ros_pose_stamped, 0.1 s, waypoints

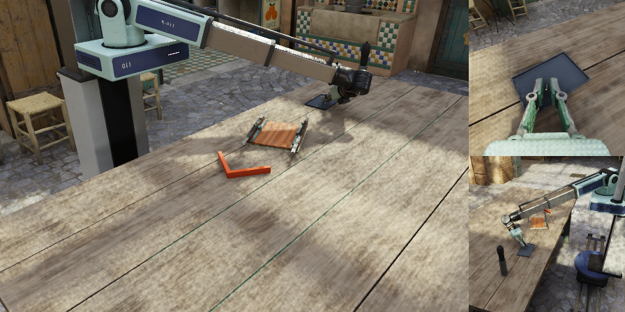R 546 595 31, -75 35 -56, 43 90 0, 12. Base. Camera 1292 -750 610, -60 63 -50, 73 68 0
pose: {position: {x: 0.5460, y: 0.5946, z: 0.0308}, orientation: {x: -0.193, y: -0.861, z: -0.102, w: 0.459}}
gripper: {position: 0.0124}
base: {forward: 0.0000, left: 0.0000, turn_left: 0.000}

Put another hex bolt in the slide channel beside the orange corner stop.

pose: {position: {x: 0.5485, y: 0.5936, z: 0.0316}, orientation: {x: -0.185, y: -0.823, z: -0.117, w: 0.524}}
base: {forward: 0.0000, left: -0.0001, turn_left: 0.000}
